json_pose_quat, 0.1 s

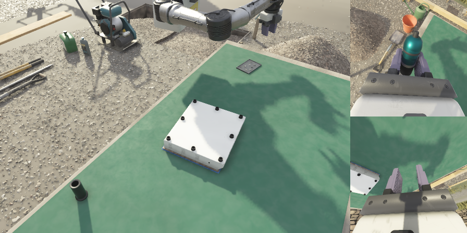R 558 -91 325, 10 6 -99, 60 79 11, 35. L 498 281 349, 82 21 -53, 25 -97 0, 31. Base. Camera 667 -1350 878, -32 63 -70, 89 45 -1
{"right": {"position": [0.558, -0.091, 0.325], "rotation": [0.040, 0.317, 0.946, 0.046], "gripper": 0.035}, "left": {"position": [0.498, 0.281, 0.349], "rotation": [0.062, -0.868, -0.112, -0.480], "gripper": 0.031}, "base": [0.000, 0.000, 0.000]}

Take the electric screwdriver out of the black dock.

{"right": {"position": [0.547, -0.092, 0.326], "rotation": [0.008, 0.333, 0.943, 0.018]}, "left": {"position": [0.498, 0.281, 0.350], "gripper": 0.000}, "base": [0.000, 0.000, 0.001]}
